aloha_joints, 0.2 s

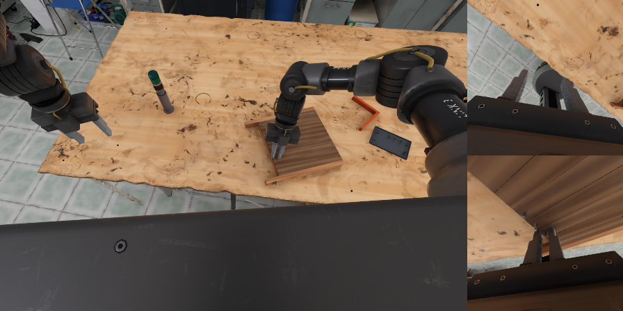R joints 73 23 -108 83 -70 9 -21, 434 -185 51, -36 9 -93, -17 -98 -3, 13. L joints 104 55 -106 126 -82 4 -4, 419 350 268, 0 0 -100, 26 -96 0, 60. Torso joints 811. Base. Camera 112 -4 726, 44 -3 -90, -6 -100 0
[1.813, 0.960, -1.851, 2.203, -1.428, 0.062, -0.078, 0.54, 1.282, 0.401, -1.877, 1.444, -1.230, 0.154, -0.367, 0.11, 0.811, 0.000, 0.000, 0.000]

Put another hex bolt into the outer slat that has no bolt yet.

[1.814, 0.960, -1.850, 2.205, -1.429, 0.062, -0.075, 0.54, 1.310, 0.466, -1.866, 1.537, -1.236, 0.100, -0.327, 0.11, 0.811, 0.000, 0.000, 0.000]
